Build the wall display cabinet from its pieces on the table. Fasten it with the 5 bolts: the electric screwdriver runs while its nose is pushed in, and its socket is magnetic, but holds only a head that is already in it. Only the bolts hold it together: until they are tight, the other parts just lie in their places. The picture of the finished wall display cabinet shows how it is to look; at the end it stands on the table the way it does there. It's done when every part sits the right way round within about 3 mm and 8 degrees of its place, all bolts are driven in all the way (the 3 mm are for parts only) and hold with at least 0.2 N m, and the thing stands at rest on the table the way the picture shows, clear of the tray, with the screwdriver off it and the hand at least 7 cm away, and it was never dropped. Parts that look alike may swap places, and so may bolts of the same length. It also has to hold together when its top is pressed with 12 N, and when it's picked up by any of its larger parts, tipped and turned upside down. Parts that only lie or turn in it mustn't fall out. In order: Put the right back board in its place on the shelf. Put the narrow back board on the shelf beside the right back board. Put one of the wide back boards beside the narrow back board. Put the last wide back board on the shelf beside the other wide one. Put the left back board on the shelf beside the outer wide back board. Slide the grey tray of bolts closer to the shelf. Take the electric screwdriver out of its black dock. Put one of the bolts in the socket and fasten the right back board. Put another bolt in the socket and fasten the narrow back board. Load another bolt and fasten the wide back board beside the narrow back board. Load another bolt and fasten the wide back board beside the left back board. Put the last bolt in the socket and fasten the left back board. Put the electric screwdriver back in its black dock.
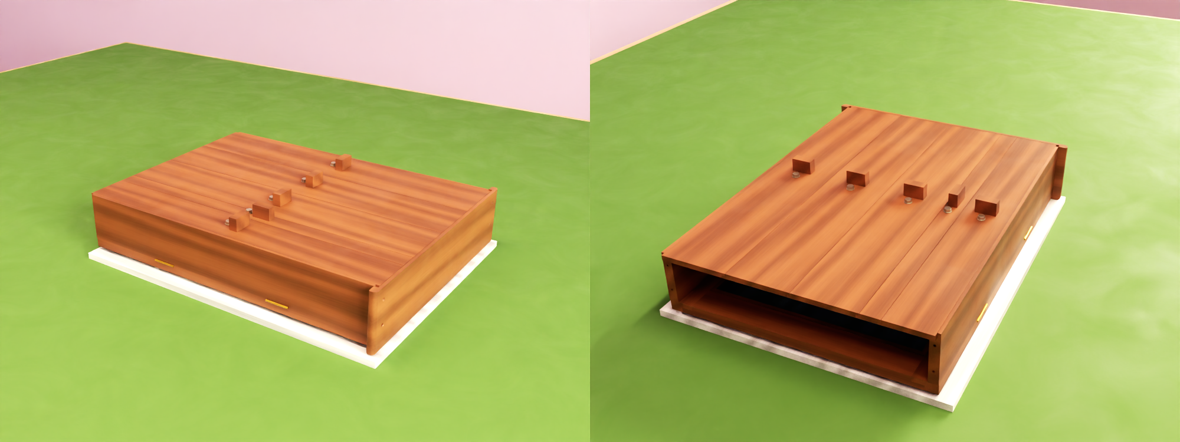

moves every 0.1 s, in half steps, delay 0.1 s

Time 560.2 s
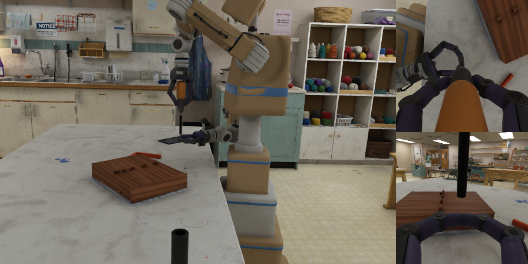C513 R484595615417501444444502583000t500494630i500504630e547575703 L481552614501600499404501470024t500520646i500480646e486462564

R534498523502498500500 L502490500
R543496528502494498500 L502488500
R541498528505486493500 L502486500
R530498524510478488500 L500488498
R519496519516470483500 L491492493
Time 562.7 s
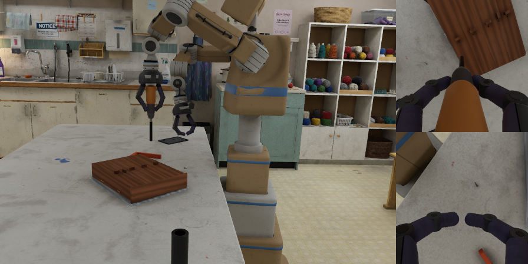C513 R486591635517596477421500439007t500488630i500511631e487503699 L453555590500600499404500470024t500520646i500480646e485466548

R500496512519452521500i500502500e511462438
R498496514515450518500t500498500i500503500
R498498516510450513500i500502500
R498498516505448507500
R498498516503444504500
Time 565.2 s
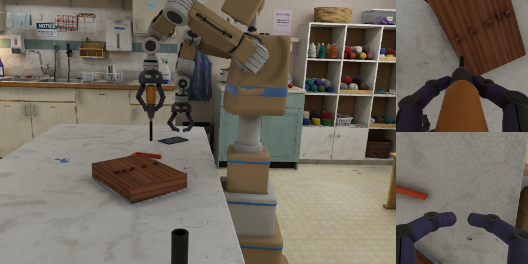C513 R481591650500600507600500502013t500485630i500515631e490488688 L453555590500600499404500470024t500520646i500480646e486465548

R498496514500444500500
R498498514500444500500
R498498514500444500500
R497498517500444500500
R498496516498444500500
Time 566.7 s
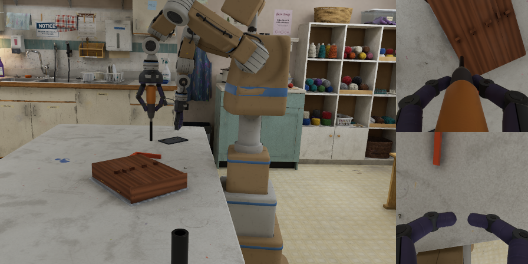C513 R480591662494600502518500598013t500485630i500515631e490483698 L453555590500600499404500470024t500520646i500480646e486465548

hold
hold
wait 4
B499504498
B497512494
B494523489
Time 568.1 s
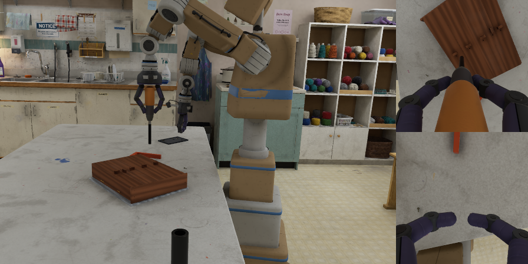C513 R485591645494600502525500597013t500485630i500515631e497484683 L454555576500600499403500478024t500520646i500480646e483465534

L502496502 B485558471
B486556472
B487549476
B489543479
B491534483
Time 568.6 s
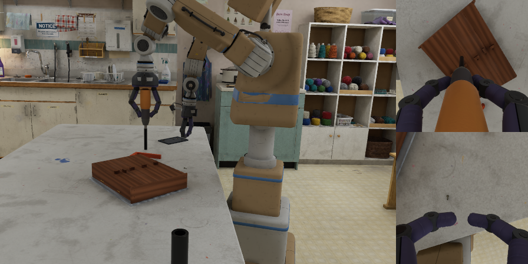C513 R491591623494600503535499594013t500485630i500515631e507484660 L453555557500600499401500487024t500520646i500480646e478465513

B493524488
B496513494
hold
hold
hold
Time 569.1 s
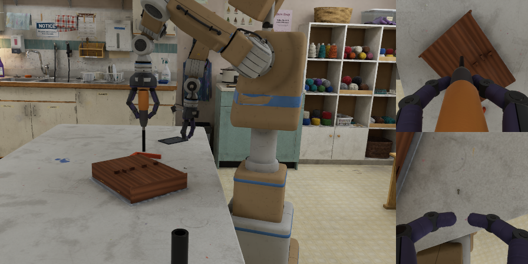C513 R492591617494600503538500593013t500485630i500515631e510484651 L452555552500600499400500490024t500520646i500480646e475465505

hold
hold
hold
hold
hold
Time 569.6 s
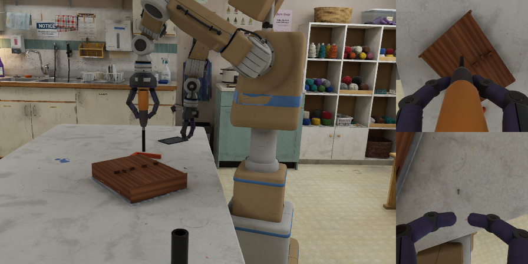C513 R492591617494600503538500593013t500485630i500515631e510484651 L452555552500600499400500490024t500520646i500480646e475465504

hold
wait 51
R502500500
R500528500
R498564498500498500500e485578506
R497584496500496500500e486606514
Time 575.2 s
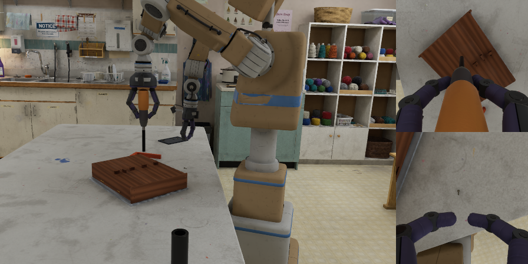C513 R492593617494600503538500593013t500485630i500515631e509486650 L452555552500600499400500490024t500520646i500480646e475465505

R500588498e494608511
R502580498500498502500e501598508 Le501506504
R501564496
R502542498
R504520499
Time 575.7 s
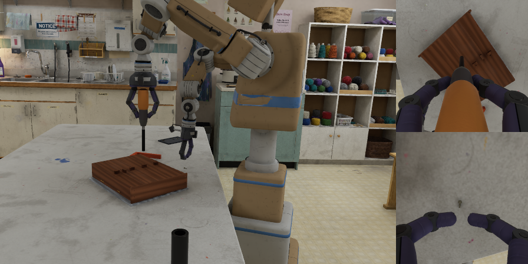C513 R491614616495600503536499593013t500485630i500515631e508510652 L452554552500600499400500490024t500520646i500480645e476465504

hold
hold
hold
hold
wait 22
R502502500
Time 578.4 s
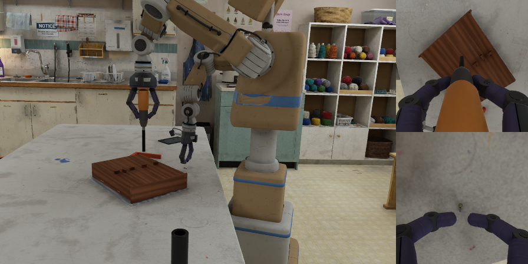C513 R491617615494600503535500593013t500485630i500515631e508512651 L452555552500600499400500490024t500520646i500480646e475466504

R502512498
R502520498498502502500e504526499
R504522499498504502500
R502518502500504500500e506526501
R502508502
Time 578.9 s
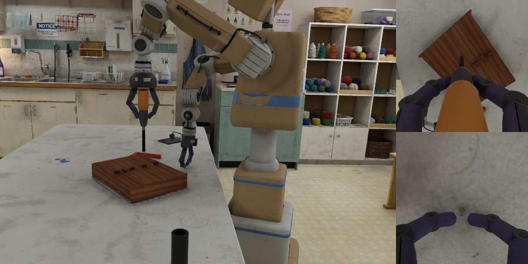C513 R491621615493600502537500593013t500485630i500515631e509516651 L452555552500600499400500490024t500520646i500480646e475465504

hold
hold
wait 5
R502502500
R504504499
R504506499
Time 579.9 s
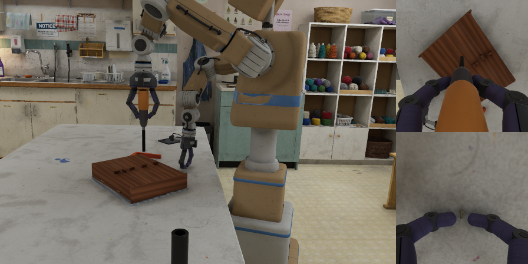C513 R491623615494600502538500593013t500485630i500515631e509519651 L452555552500600499400500490024t500520646i500480646e475465505

R502506500
R502506502
R504504501e505514505
R502496502e500500500
hold
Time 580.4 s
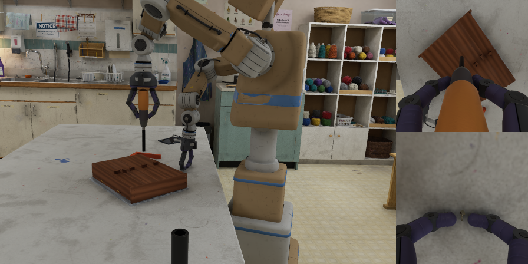C513 R491624615494600502538500593013t500485630i500515630e510520651 L452555552500600499400500490024t500520646i500480646e475465505

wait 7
Rt500502500i500499500
R504500499t500506500i500495500
R504504499
Rt500504500i500495500e505514503
Rt500503500i500495500
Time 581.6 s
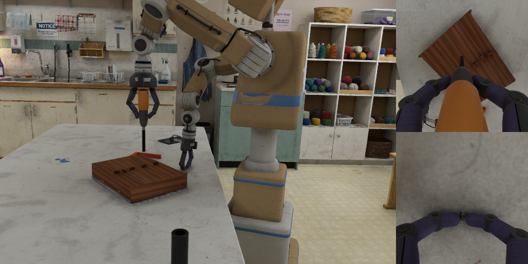C513 R491624615494600503538500593005t500490630i500512630e509520650 L452555552500600499400500490024t500520646i500480646e475465505

hold
Rt500503501i500496501
R504502501t500503501i500496501
Rt500503501i500496501
Rt500501498i500496497
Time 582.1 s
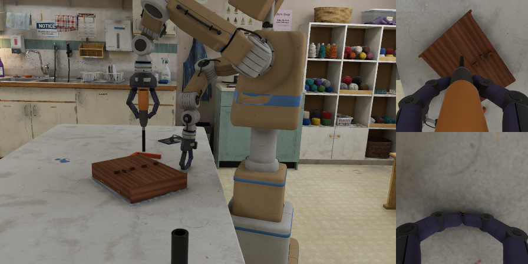C513 R491624615494600502538500593000t500493630i500507631e510521651 L452555552500600499400500490024t500520646i500480646e475465505

Rt500502498i500494497
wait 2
Rt500503499
Rt500504498i500494497
Ri500493497
Rt500505498i500492496
Ri500491496
Rt500506497i500490495
hold
Rt500507496i500489494
Ri500488493
R504500499t500508496i500487493
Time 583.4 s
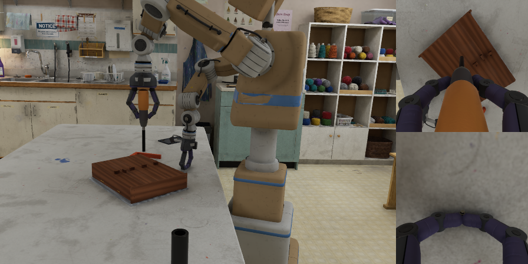C513 R491624615494600503538500593000t500493629i500507630e510521651 L452555552500600499400500490024t500520646i500480646e475465505

R502496500t500508495i500487492
R502490500
R504484499t500507496i500488493
R506476499t500504498i500492496
R504470499t500502499i500495498
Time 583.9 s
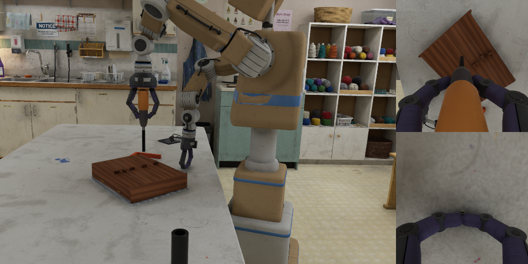C513 R491623615494600503538500593000t500494629i500506630e510520651 L452555552500600499400500490024t500520646i500480646e475465505

R502466502
R502470502
hold
hold
hold
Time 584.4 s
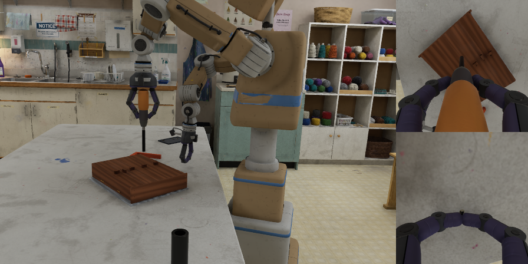C513 R491616614494600502538500593000t500493630i500506631e509516653 L452555552500600499400500490024t500520646i500480646e475465505

hold
hold
hold
hold
R502496502i500495497
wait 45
R505478503
R508444511
R510422525
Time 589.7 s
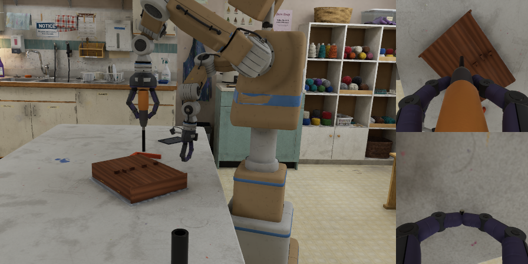C513 R492614615494600502538500593000t500493630i500506631e509515654 L452555552500600499400500490024t500520646i500480646e475465505

R514420538
R518426550i500494496
R519428558t500503498
R516446548t500504497i500493495
R510472525i500492495
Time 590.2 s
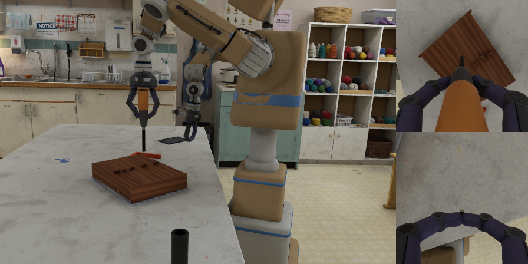C513 R495594626493600502538501593000t500493630i500506631e512500667 L452555552500600499400500490024t500520646i500480646e475465504

hold
hold
hold
hold
hold
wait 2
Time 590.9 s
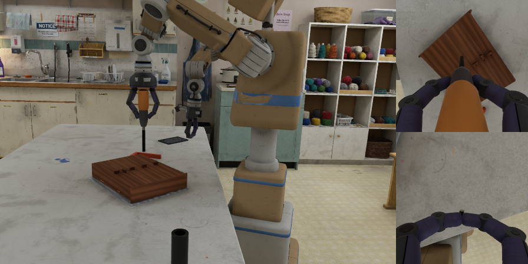C513 R496592628494600502538500593000t500493630i500506630e514497670 L452555552500600499400500490024t500520646i500480646e475465505

B501495502
B504485507
B508472512
B512461517
B514452521
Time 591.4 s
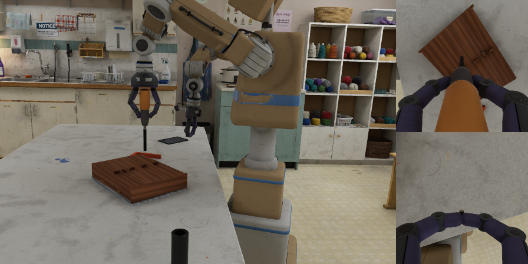C513 R495592635494600503535500594000t500493630i500506630e512497676 L453555558500600499401500488024t500520646i500480646e477465510

B516444524
B518439526
B519438527
B519439527
B517444524
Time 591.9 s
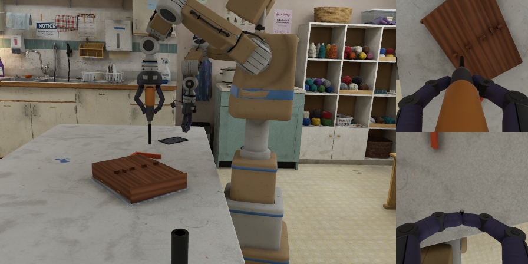C513 R488592660494600502527500596000t500493630i500506630e502497701 L454555580500600499402500479024t500520646i500480646e482465532

B514451521
B511460517
B508472512
B505484507
hold
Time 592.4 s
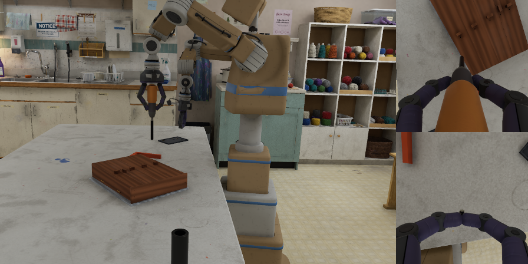C513 R483592678493600501520500598000t500493630i500506630e493497720 L454555595500600499404500473024t500520646i500480646e485465551

hold
hold
hold
hold
hold
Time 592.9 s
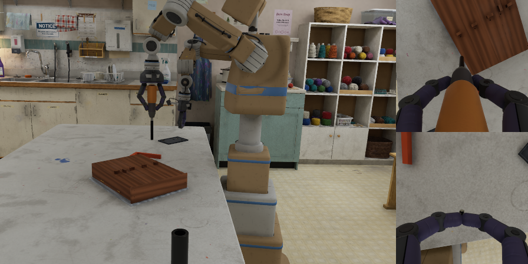C513 R483592677493600501520500598000t500493630i500506630e493497722 L454555595500600499404500472024t500520646i500480645e485465552

hold
hold
hold
hold
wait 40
R504498497500502500500 L507490503
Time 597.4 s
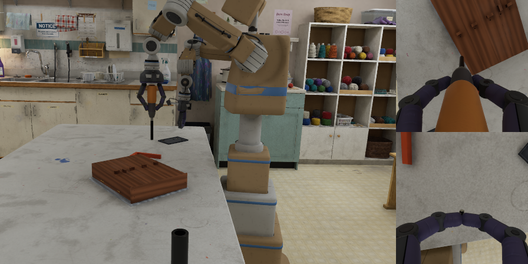C513 R483592677494600501520500598000t500493630i500506630e493497721 L454555595500600499404500472024t500520646i500480645e485465552

R506496489500506500500t500504498 L511478506
R507496481500512500500 L521466515
R508496474500520500500 L530456526
R507498477500528500500i500492494 L538458537
R505496483500534500500 L545468544
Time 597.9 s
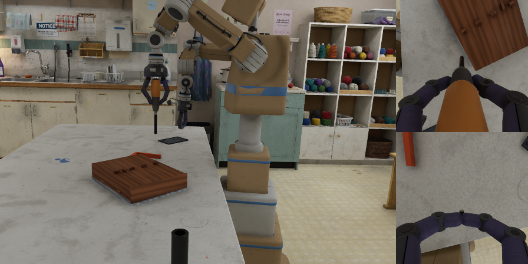C513 R484592673494600502531500595000t500493630i500506631e492498718 L458548599500600499404500472024t500520646i500480645e487462553

R504496485500538500500 L552480549
R504496487500540502500 L559490552
R504496487500540502500e497500480 L561498555
R504496487500540500500e498488476 L557502552
R502496488500540500500 L545506546
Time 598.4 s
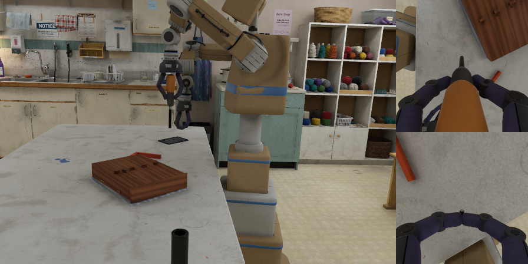C513 R484592668495600504562500578000t500493630i500506630e491499713 L472546612500600499404500472024t500520646i500480645e488459560

R502498486500538500500 L536510535
R502496486500538500500 L526514526
R504496485500538500500e499500482 L517520516
R504496485500540500500e499488478 L509520509e494512513
R504496487500540500500
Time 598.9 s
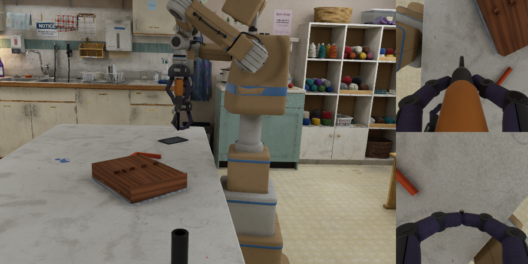C513 R483592664496600506584500554000t500493630i500506630e490499708 L479550619500600499404500472024t500520646i500480645e487461568

R504494485500540502500
R506498487500540500500e501494482 L504498499
R504496487500540500500e501486478 Le500504502
R502494486500540500500
R502494486500540500500 L500492500500500500500
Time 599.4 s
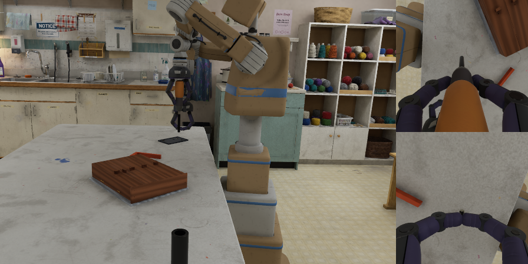C513 R483591660499600507599500516000t500493630i500506630e490497702 L479551620501600499404500472024t500520646i500480645e487462568

R504500487500538500500 L502498500
R504496487500538500500e500500490
R504496487500538500500e502490486 Le501500504
R504496489500540500500
R502496490500540500500
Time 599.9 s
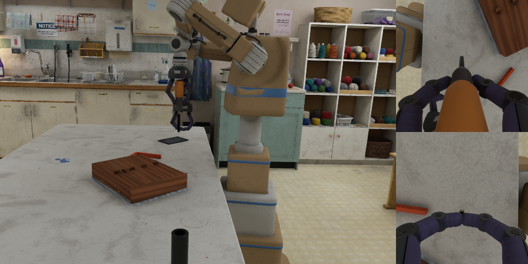C513 R483591657501600507599500484000t500493630i500506630e490497699 L479552620501600499404501472024t500520646i500480645e487462568

R502500490500540500500
R504496487500538502500
R506496487500538502500e500500490
R504498487500540500500e502490488
R504496487500540500500 Le499500504
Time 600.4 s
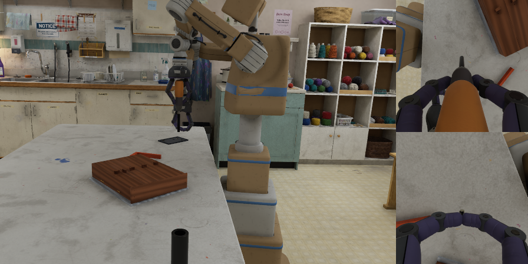C513 R482591654503600506586501450000t500493630i500506630e490498696 L479552620501600499404500472024t500520646i500480645e486462569

R504494487500540500500
R502496488498538500500
R504500487498540500500
R502496488500540500500
R504496489500538500500e501502492
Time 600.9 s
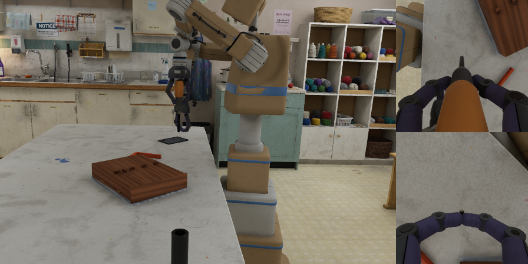C513 R482591650505600504562500422000t500493630i500506630e490498694 L479552620501600499404500472024t500520646i500480645e486461569

R504496489500540500500e501494492 Le500502502
R504498489500540500500
R506498489500538500500
R504494489500538502500
R504498489500540500500
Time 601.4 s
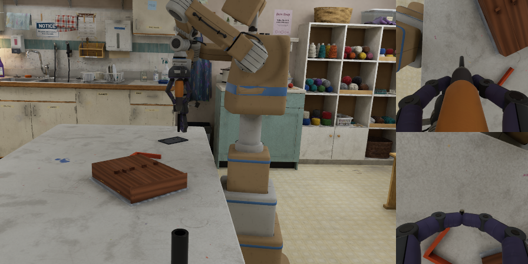C513 R482590648506600502527501404000t500493630i500506630e491499693 L479552620501600499404500472024t500520646i500480645e486461569

R504498489500540500500
R502496488500540500500e501494494
R502498488500538500500 Le501502504
R502496488500538498500 Le497498505
R502494488497538494500
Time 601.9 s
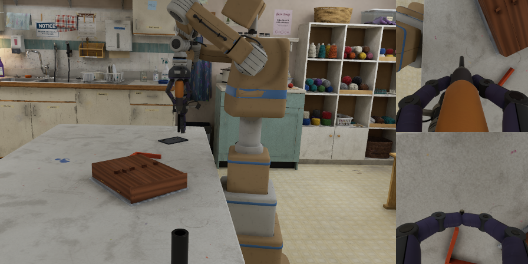C513 R482590645507600500491501400000t500493630i500506630e491500692 L479552620501600499404500472024t500520646i500480645e487463568

R504498487497538492500
R504500489496538488500 Lt500472487
R504496489494536487500
R502496490491534483500
R503496491489532481500
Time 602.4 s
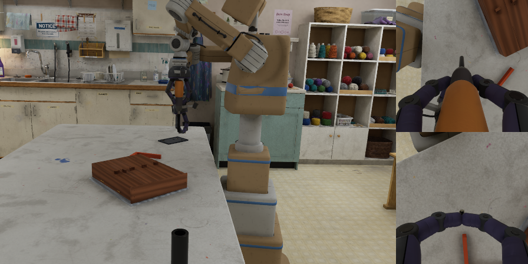C513 R483590642516599493458500409000t500493630i500506630e491503692 L479552619501600499404500472024t500520646i500480645e486462569

R502496490489532479500
R502496490487530480500
R502498490485530480500
R503498491483530482500
R503498491483532482500
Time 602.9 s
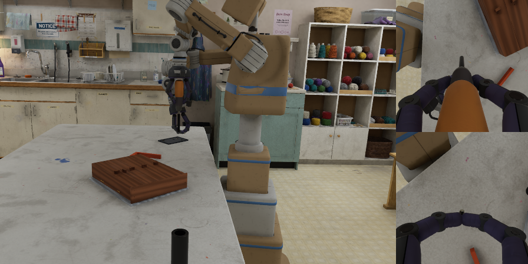C513 R483591639529592475434501425000t500493630i500506630e490509699 L479552620501600499404500472024t500520646i500480645e486462569

R503498491481532483500
R505500491481530485500
R507500491479532485500
R505498491480532487500
R504498489478530487500
